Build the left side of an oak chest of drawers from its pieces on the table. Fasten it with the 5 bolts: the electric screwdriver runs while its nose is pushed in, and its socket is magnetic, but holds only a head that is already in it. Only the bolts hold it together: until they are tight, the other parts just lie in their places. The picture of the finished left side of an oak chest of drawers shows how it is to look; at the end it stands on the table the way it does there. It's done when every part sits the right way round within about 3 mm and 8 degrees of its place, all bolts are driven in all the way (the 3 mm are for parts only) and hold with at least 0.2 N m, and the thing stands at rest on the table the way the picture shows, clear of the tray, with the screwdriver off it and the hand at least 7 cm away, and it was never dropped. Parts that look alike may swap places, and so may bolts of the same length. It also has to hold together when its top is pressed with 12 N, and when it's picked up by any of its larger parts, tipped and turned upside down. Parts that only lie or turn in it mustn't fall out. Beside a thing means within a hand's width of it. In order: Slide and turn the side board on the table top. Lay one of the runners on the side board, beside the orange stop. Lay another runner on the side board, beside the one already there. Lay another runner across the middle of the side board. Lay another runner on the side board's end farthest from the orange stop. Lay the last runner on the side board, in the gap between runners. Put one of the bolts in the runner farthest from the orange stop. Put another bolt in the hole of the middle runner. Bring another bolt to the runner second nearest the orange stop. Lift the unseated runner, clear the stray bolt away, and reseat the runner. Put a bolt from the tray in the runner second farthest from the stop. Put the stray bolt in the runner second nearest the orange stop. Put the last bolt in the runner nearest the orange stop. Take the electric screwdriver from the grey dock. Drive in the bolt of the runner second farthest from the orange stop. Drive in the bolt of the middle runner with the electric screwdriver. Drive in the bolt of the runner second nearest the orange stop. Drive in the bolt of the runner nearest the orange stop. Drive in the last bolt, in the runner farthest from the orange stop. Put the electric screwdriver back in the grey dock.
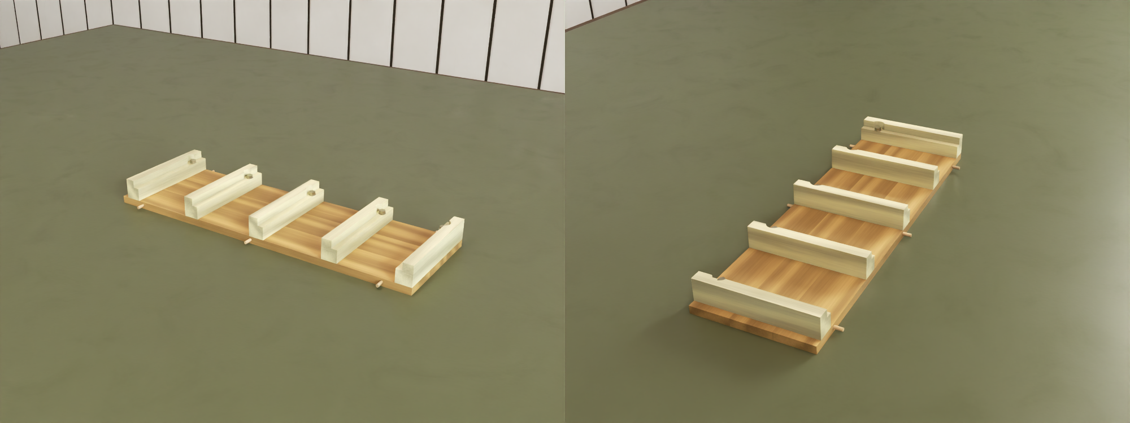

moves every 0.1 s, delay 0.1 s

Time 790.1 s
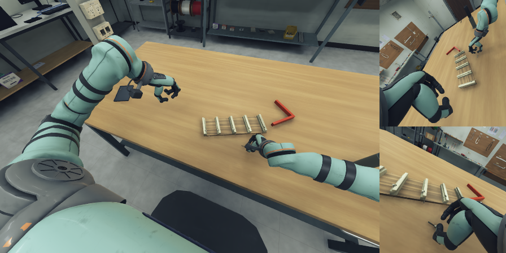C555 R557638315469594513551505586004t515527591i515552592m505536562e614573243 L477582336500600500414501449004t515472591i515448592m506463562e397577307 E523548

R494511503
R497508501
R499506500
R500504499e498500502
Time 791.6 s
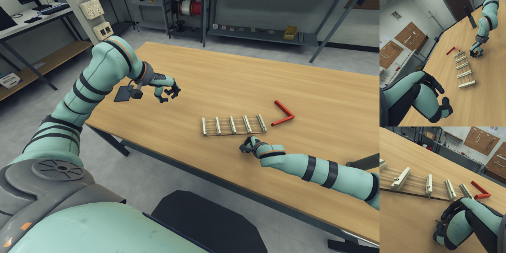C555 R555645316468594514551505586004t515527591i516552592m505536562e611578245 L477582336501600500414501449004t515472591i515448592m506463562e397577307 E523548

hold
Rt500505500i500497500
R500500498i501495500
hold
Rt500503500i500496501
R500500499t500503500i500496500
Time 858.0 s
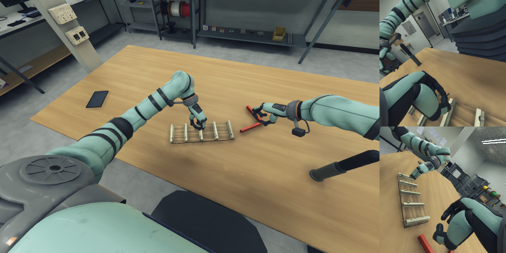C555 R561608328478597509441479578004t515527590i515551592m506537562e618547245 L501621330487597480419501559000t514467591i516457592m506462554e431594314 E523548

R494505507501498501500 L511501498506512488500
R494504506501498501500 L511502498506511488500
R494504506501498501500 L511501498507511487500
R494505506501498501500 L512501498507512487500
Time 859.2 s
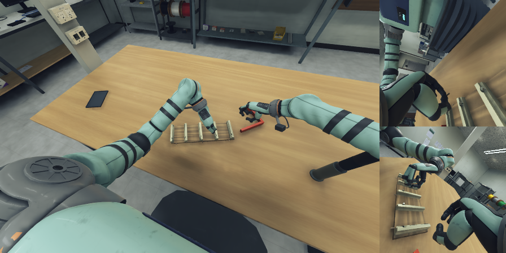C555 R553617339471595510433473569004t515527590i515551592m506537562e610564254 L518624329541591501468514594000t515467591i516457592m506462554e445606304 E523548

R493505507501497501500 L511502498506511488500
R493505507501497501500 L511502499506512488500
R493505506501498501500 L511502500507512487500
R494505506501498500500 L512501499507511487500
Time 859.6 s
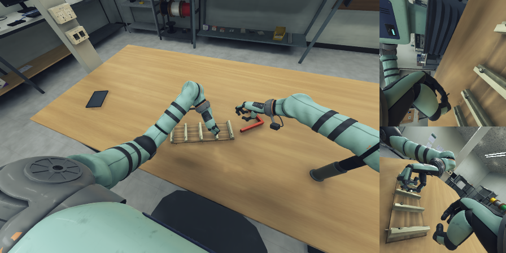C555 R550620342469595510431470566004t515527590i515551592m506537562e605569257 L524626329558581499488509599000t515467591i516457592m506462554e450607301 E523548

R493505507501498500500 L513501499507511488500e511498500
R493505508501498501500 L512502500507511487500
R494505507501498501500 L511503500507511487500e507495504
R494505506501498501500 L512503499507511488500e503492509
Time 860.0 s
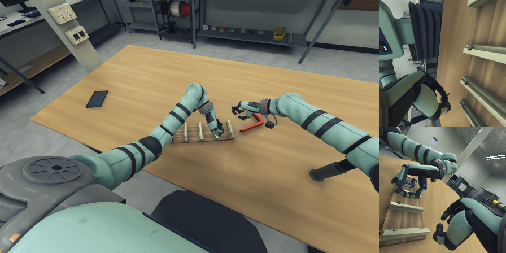C555 R547623346468594510429469563004t515527590i515551592m506537562e600573260 L530627329573568495507500600000t515467590i516457592m506462554e455607300 E523548

R494505506501498501500 L512501499507511487500
R494506507501497501500 L512501500506512487500e509492508
R495505507502497501500 L512502500506512488500
R495504506 L511502500507510488500e510491507
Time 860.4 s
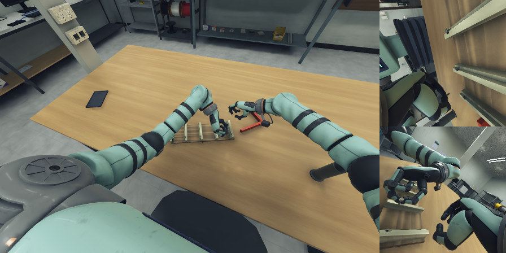C555 R545626350465593510427467560004t515527590i515551592m506537562e594576263 L536628329583554486524487596000t515467590i516457592m506462554e458604303 E523548

R495503505501499501500 L511501499506509489500
R495503503501498501500 L508500500505508491500e509491506
R495503502 L506500500504507493500
L504499500503504495500
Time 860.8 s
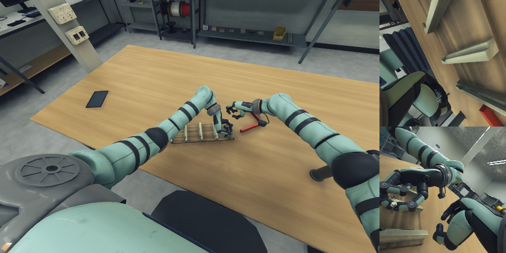C555 R543629352463593510426465557004t515527590i515551592m506537562e587579267 L541629329588540477535475590000t515467590i516457592m506462554e463600306 E523548

R499500500 L503499499502502497500
R499499499501499500500 L501499499501501498500
R499498499
hold
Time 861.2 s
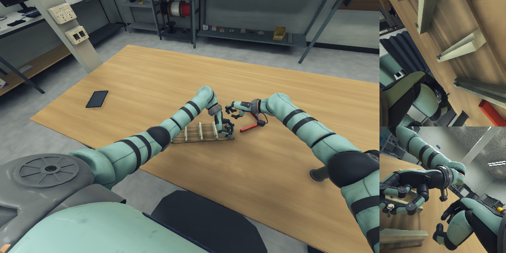C555 R543629353463592511426464556004t515527590i515551592m506537562e586579267 L542629329589537475536472589000t515467590i516457592m506462554e464600306 E523548

hold
hold
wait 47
L500500498
L499502498
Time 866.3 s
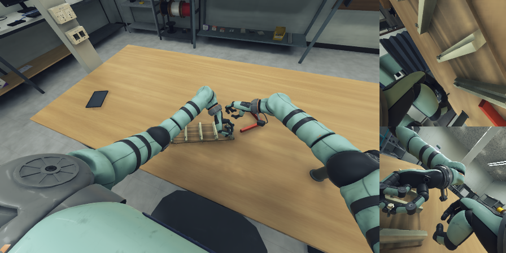C555 R543629353463592511426464556004t515527590i515551592m506537562e586579267 L542629329589538476536472589000t515467590i516457592m506462554e464600306 E523548

L499505498499500500500
L499508498
L499509499499500500500
L499508499498500500500
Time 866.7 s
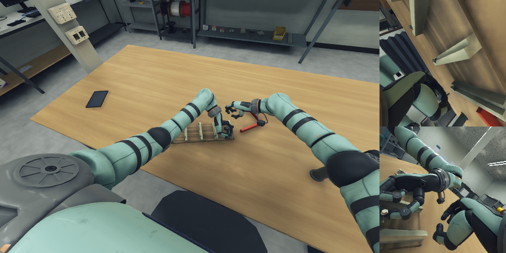C555 R543629353463592511426464556004t515527590i515551592m506537562e586579267 L542633328589537475536473589000t515467590i516457592m506462554e465600305 E523548

L499506499
L499504498
R499498498 L499502498
L499500499
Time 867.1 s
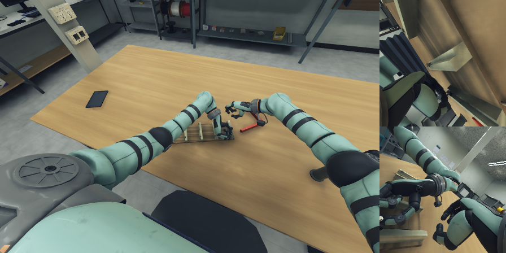C555 R542629353463592511426464556004t515527590i515551592m506537562e585579267 L542636328589537474536475590000t515467590i516457592m506462554e466600305 E523548

hold
L500499499
hold
hold
hold
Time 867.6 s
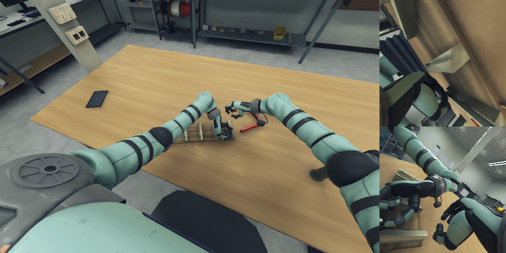C555 R542629353463592511426464556004t515527590i515551592m506537562e586579267 L542636328589537474536474590000t515467590i516457592m506462554e466600305 E523548

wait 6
L499499499t500498499
hold
L499499498m500501501
L499500498
Li501502498m500501502
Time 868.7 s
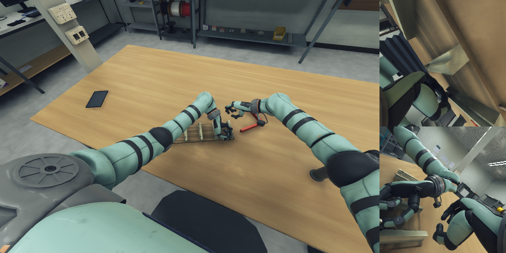C555 R542629353463592511426464556004t515527590i515551592m506537562e586579267 L542637328589537474536474590000t515467590i516457591m506463555e466600305 E523548

Li500502499
hold
hold
hold
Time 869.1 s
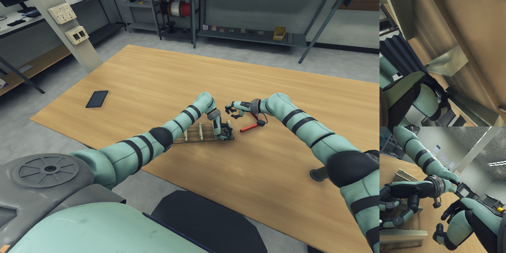C555 R542629353463592511426464556004t515527590i515551592m506537562e586579267 L542637328589537474536474590000t515467590i516458591m506464556e466600305 E523548

Lm500500501
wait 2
Li500501499
Lt500499500i500501500
Lt500501500i500499500
Lt500502500
Lt500503500i500497500
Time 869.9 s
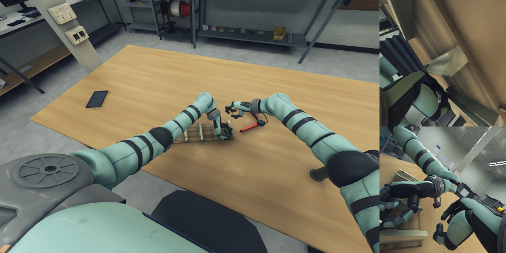C555 R542629353463592511426464556004t515527590i515551592m506537562e586579267 L542637328589537474536474590000t515467591i516457591m506464557e466600305 E523548

Lt500502500i499496500m500500501
Lt501500500m500500503
Lt500499500m500500504
hold
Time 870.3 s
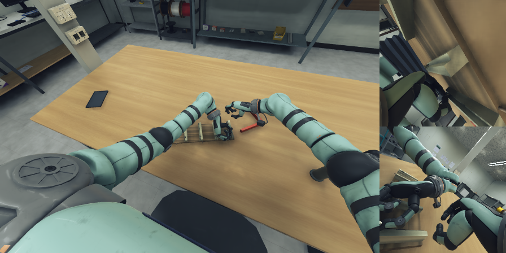C555 R542629353463592511426464556004t515527590i515551592m506537562e586579267 L542637328589537474536474590000t515469591i516453591m506464559e466600305 E523548

L499498499i500499500
L499498500
L499498501
hold
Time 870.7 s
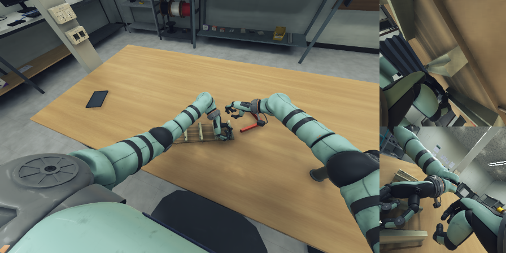C555 R542629353463592511426464556004t515527590i515551592m506537562e586579267 L542637329589537474536474590000t515468591i515453591m506464561e466600305 E523548

L499498500m499500501
L499498499t500503500i499497500
L499498498t500504500i499496500
L499497497
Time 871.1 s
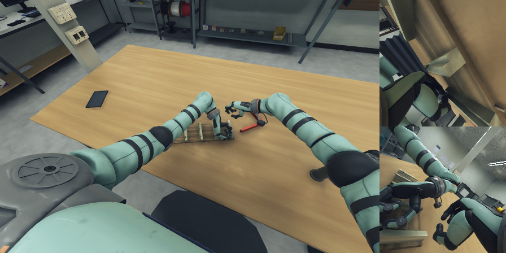C555 R542629353463592511426464556004t515527590i515551592m506537562e586579267 L542637329589537474536474590000t514469591i515452591m505464562e467599306 E523548

L498493498
L496488500
L495484500
L495482499
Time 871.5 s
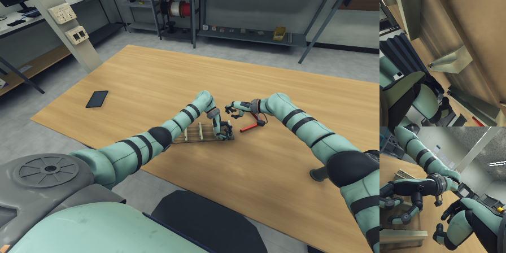C555 R542629353463592511426464556004t515527590i515551592m506537562e586579267 L541635329589537475536474590004t514472591i515448591m505464562e465600306 E523548

L496484500
L498488500
hold
L500497499
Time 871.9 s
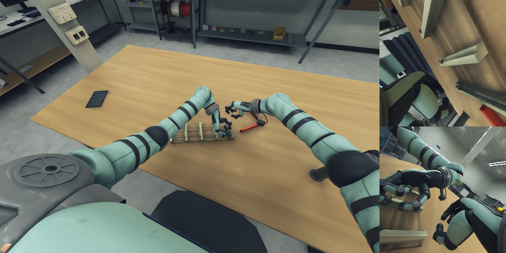C555 R542629353463592511426464556004t515527590i515551592m506537562e586579267 L540629329589537475536474590004t514472591i515448591m505464562e462600307 E523548

hold
hold
hold
hold
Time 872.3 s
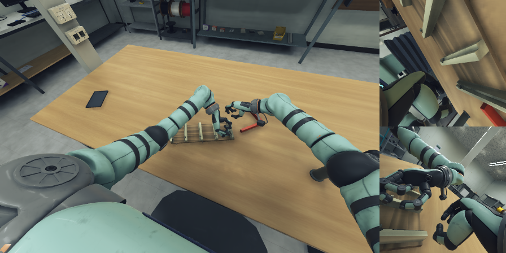C555 R542629353463592511426464556004t515527590i515551592m506537562e586579267 L540628330589537474536474590004t514472591i515448591m505464562e462600307 E523548

hold
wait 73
E495500
E475500
E444500
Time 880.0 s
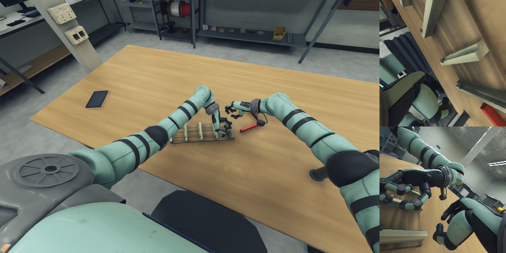C555 R542629353463592510425464556004t515527590i515551592m506537562e585579268 L539628330589537475536474590004t514472591i515448591m505464562e462600307 E523548

E411500
E385500
E374500
E379500
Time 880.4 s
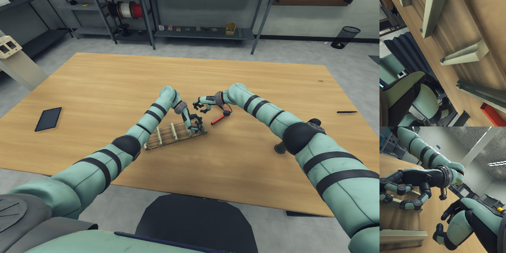C556 R500629361462592498411464529004t515527590i515551592m506537562e569579294 L505628338593537505505474597004t514472591i515448591m505464562e439600291 E504548

E399500
E432500
hold
hold
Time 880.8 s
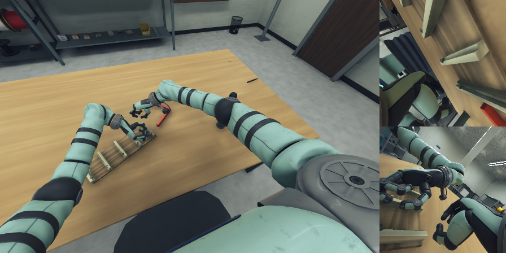C555 R441630348467592481408464486004t515527590i515551592m506537562e533579319 L456629330581537546461474589004t514472591i515448591m505464562e418600258 E477548

hold
hold
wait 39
Rt500499501i500501502
Rt500493508i499509509m499501510
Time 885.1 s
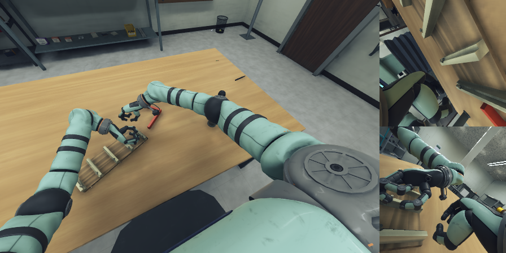C555 R436630345468592480408464482004t515527590i515551592m506537562e528579320 L451629328579537550457474587004t514472591i515448591m505464562e417600254 E474548

Rt500482514i500523514m498511529
Rt499470512i503532510m499537540
Rt500471506i504526504m500549532
Rt498478500i505513500m501537516
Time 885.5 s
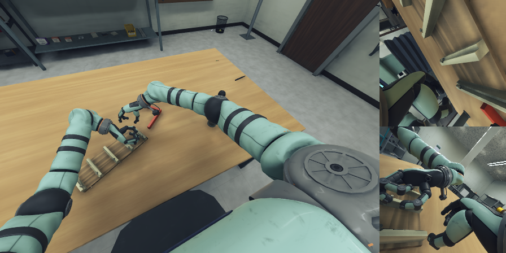C555 R436630345468592480408464482049t514505605i516579606m504556599e528579320 L451629328579537550457474587004t514472591i515448591m505464562e417600254 E474548

Ri503506499m502523502
Ri502503499m501510499
hold
hold
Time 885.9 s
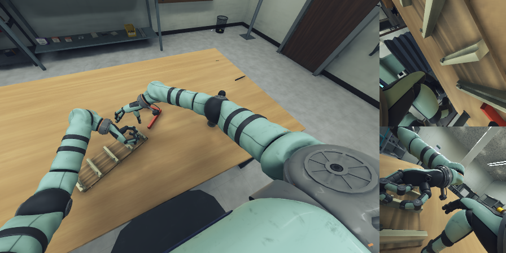C555 R436630345468592480408464482081t513490603i520588605m505588606e528579320 L451629328579537550457474587004t514472591i515448591m505464562e417600254 E474548

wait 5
R501497499
R501493499 L500494499
R501488499 L500488499
R501480498 L500479499
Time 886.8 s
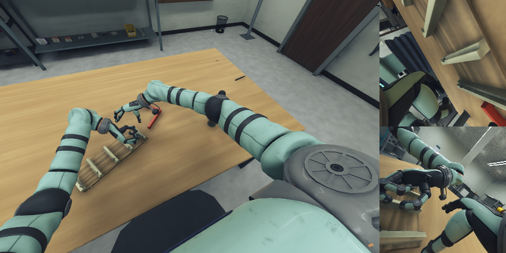C555 R436628345468592480408464482081t513489603i520588605m505589605e529579321 L451627328578537550457474587004t514472591i515448591m505464562e416600254 E474548

R502473498500501499500e507484509 L500472498499499500500
R505471498 L499471497497496499500
R509472498500502499500 L497473495496493498500
R513478497500503499500 L495479491494491497500
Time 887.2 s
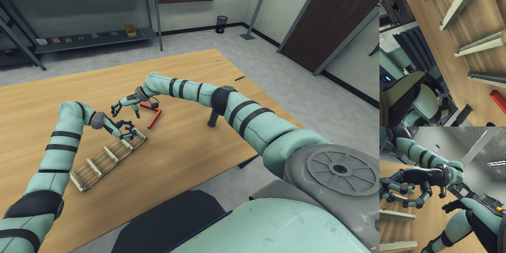C555 R437618345469593480408465483081t513489603i520588605m505589605e533573325 L450616327576538552453477585004t514472591i515448591m505464562e413599253 E474548

R516485497500503498500 L493486489492489496500
R518489497500504498500 L491490489491487496500
R518491497500505498500 L491491489491486496500
R518491497500504497500e519485506 L492492489491486496500
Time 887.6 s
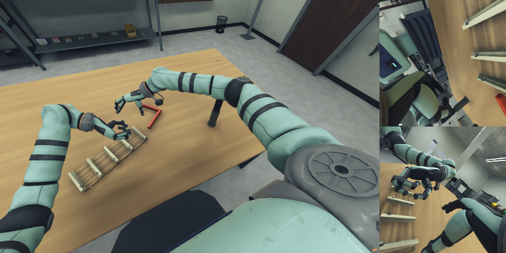C555 R444612344470594483406468489081t513489603i520588605m505589605e544567328 L446611323567542561437490577004t514472591i515448591m505464562e408602246 E474548

R519491497500504497500 L492491489491486496500
R519491497500504497500 L491491490491486496500
R519490497500504498500 L492491490491486496500
R519492497501504498500 L492491489491487496500
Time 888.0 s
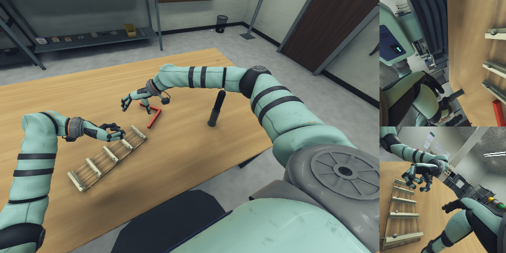C555 R452608343473595485404472496081t513489603i520588605m505589605e553559330 L442607319555548568421504561004t514472591i515448591m505464562e405606237 E474548

R518492497501504497500 L491491488491487496500
R518491498500505497500 L491492488491486497500e498505484
R518491497500505497500 L492491489491486497500
R518491497500504497500 L492491490491486496500
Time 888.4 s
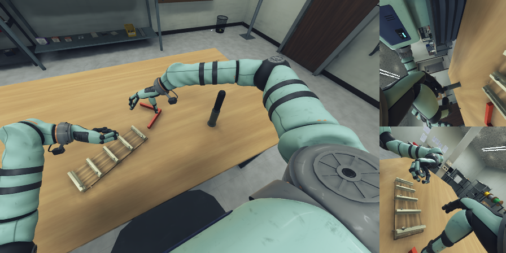C555 R460605343475596488403476503081t513489603i520588605m505589605e561552331 L437604315542556571410515541004t514472591i515448591m505464562e403608229 E474548

R518491497500504498500e512483498 L492492490491486496500
R518491497500504497500 L492491490491487496500
R518491497500504497500 L491491490491487497500
R518492497501505497500 L491492490491486497500
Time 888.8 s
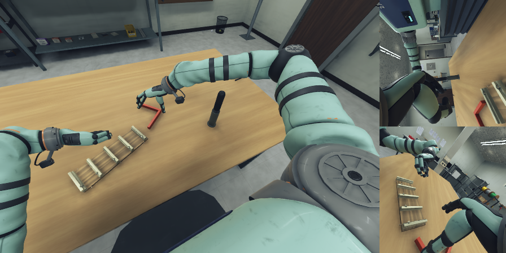C555 R468602342479597490403479509081t513489603i520588605m505589605e568544330 L433601311530564571405525518004t514472591i515448591m505464562e400609222 E474548

R518491498501505497500 L492491490491486496500
R519491497500504498500 L492491490491486496500
R519491497500504498500 L491491490491486497500
R518491497501505497500 L491492490491486497500e493497491
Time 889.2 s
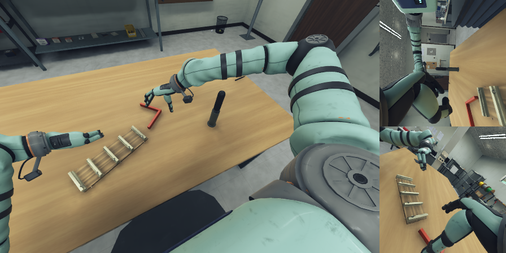C555 R477599341481598493403483516081t513489603i520588605m505589605e575538327 L428598307518573566405530493004t514472591i515448591m505464562e397608216 E474548

R517492497500505497500 L491491490491486496500
R517492497500504497500 L491491491491487496500
R517492497501504497500 L491491491491487497500
R517492497500505497500 L491491491491486497500
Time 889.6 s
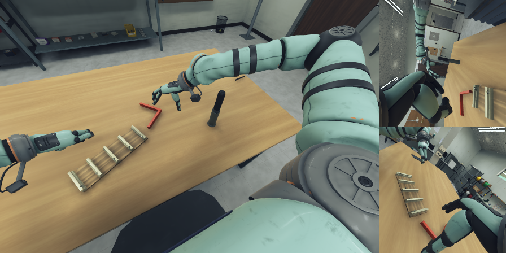C555 R485595340485599495404486523081t513489603i520588605m505589605e581532324 L423595303509581558411532468004t514472591i515448591m505464562e393605212 E474548

R518491497500505497500 L492491491491486497500
R519490497501504497500 L491490491491486497500e489488496
R519491497500504497500 L490490491491486497500
R518492497500504498500 L491491491490486496500
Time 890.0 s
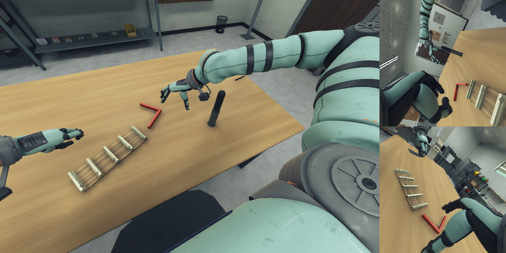C555 R494592339489599496405491531081t513489603i520588605m505589605e589528319 L418591298500589545424529443004t514472591i515448591m505464562e386599208 E474548

R517492497501505498500 L491492491490486496500
R517491498501505497500 L490491490491486497500
R517491498500504497500 L490491490491486497500
R518491498500504497500 L491491490491486497500e488482497
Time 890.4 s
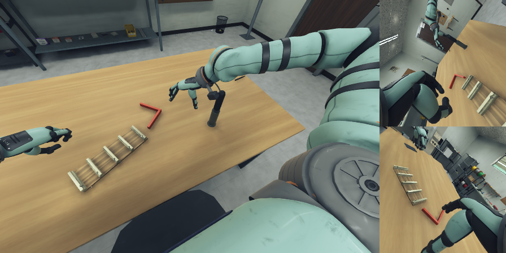C555 R500589339492600498407493537081t513489603i520588605m505589605e593526315 L414589294497594533438524426004t514472591i515448591m505464562e381592206 E474548

R518492497500505497500 L491491490491486497500
R518492497500505497500 L490491491491486496500
R518491497501504498500 L489491492491486496500
R519491498501504498500 L489491491490486497500
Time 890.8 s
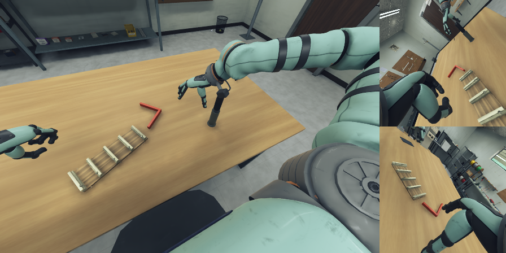C555 R510585337496600499410497544081t513489603i520588605m505589605e601523308 L409585290497599516459514410004t514472591i515448591m505464562e374580204 E474548

R519492498500505497500 L490492491490487497500
R516492498500504497500 L492493492492488497500e493480498
R513493498500503498500 L493494493494489498500
R509495499500503499500 L495495495495493499500
